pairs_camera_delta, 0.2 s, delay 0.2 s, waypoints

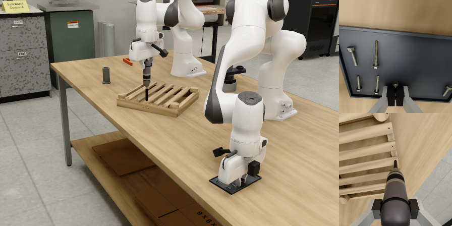R -100 -212 1642, -2 93 38, -57 30 -76, 35. L 223 214 1173, -2 92 38, 70 -26 67, 2. Camera 658, 3 -92 -38

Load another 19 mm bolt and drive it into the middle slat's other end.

R: position x=+0 y=+3 z=+1 rotation rx=-0.3 ry=+0.5 rz=+0.1 grip=-35 | L: position x=+0 y=-2 z=-1 rotation rx=+0.0 ry=-0.7 rz=-0.3 grip=-2
